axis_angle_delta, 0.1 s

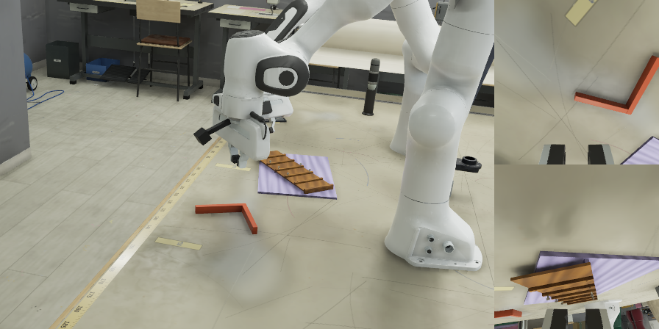R 529 -140 73, -42 43 -80, -83 -54 15, 13. L 481 470 200, 0 0 -100, 68 -74 0, 17. Camera 202 1715 701, 19 -91 -37, -97 -23 7

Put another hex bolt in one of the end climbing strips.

right position: 1.2 -5.2 -0.1; rotation: -0.85 -0.23 -0.47 7.4
left rotation: 0.96 0.28 0.07 0.1
